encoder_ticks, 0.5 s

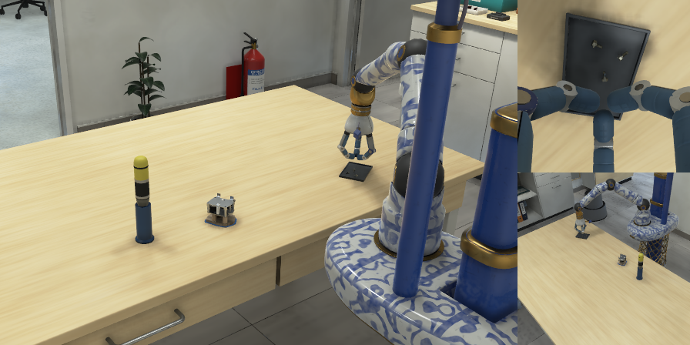R joints 47 50 23 77 -21 57 -31, 529 -304 47, 0 1 -100, 98 18 0, 9, tips 0 -13 133, 11 6 132, -11 6 132. Torso joints 456. Base. Camera -750 1092 884, 71 -56 -43, -61 -79 3
2584,2620,2313,2923,1811,2699,1700,9,0,-13,133,11,6,132,-11,6,132,456,0,0,2048

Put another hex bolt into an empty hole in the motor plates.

2578,2640,2304,2929,1804,2671,1706,10,0,-13,133,11,6,133,-11,6,133,456,0,0,2048
